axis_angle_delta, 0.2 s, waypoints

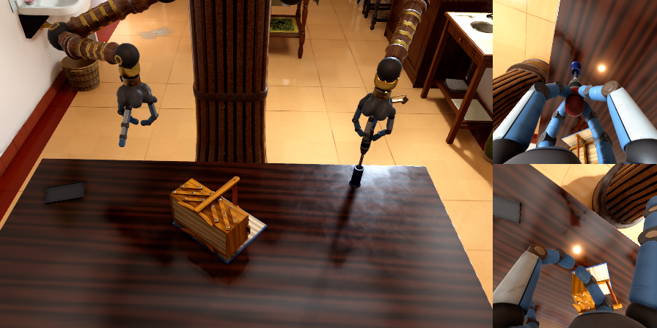R 438 -330 1049, 0 0 -100, 23 97 0, 9, tips 0 -14 163, 146 0 157, 0 14 163, -146 0 158. L 457 541 1024, -1 -4 -100, 49 87 -4, 28, tips 0 23 177, 22 0 177, 1 -24 178, -24 0 178. Base. Camera 1720 48 1982, -75 2 -66, 1 100 2

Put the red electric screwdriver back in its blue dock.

right position: 0.0 0.0 0.0; rotation: 0.95 0.31 0.05 0.1; gripper: 0.9; thumb: 0.0 0.0 0.0; index: 0.0 0.0 0.0; middle: 0.0 0.0 0.0; ring: 0.0 0.0 0.0
left position: 0.0 0.0 -3.2; rotation: 0.57 -0.82 0.06 0.2; gripper: 1.3; thumb: 0.2 -2.8 -1.9; index: -3.8 0.1 -2.7; middle: 0.0 4.2 -3.1; ring: 3.8 0.0 -2.6
base: 0.0 0.0 0.0
